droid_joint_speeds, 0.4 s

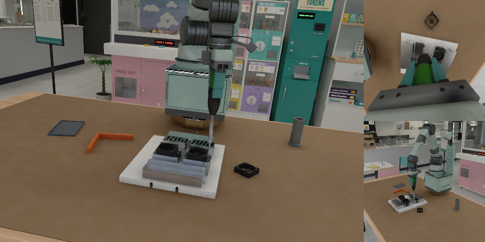R joints -28 24 -11 122 8 35 80, 376 94 234, 0 1 -100, 94 35 0, 37. Camera 1210 152 428, -93 -17 -33, -20 98 7

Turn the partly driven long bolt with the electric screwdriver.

[0.13, -0.01, 0.16, 0.00, -0.11, -0.01, -0.54, 1.00]
